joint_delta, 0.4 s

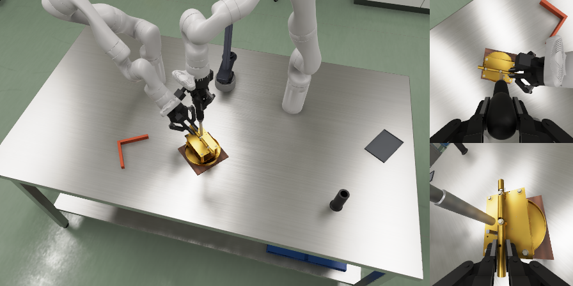R joints -22 44 -57 133 -21 -3 44, 371 -49 117, 11 63 -77, 69 -61 -40, 11. L joints 38 22 -11 79 4 79 -19, 390 -3 313, 1 -2 -100, -50 -87 1, 34. Camera 1139 258 1235, -54 -15 -83, -25 97 -1

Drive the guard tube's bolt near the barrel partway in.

R501500501500500501500489 L500500500499500502500490
